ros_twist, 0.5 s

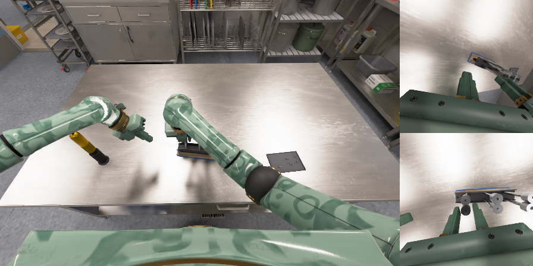R 457 61 907, 19 1 -98, 5 -100 0, 28. L 460 203 902, 5 -50 -86, 9 -86 50, 0. Base. Head 0 55. Camera 117 0 1431, 57 0 -82, 0 -100 0

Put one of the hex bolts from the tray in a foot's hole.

right_twist: {linear: {x: 0.015, y: -0.021, z: 0.074}, angular: {x: 0.00, y: 0.00, z: 0.04}}
right_gripper: {position: 0.028}
left_twist: {linear: {x: 0.000, y: 0.000, z: 0.000}, angular: {x: 0.00, y: 0.00, z: 0.00}}
left_gripper: {position: 0.000}
cmd_vel: {linear: {x: 0.000, y: 0.000}, angular: {z: 0.000}}
head: {pan: 0.00, tilt: 0.00}
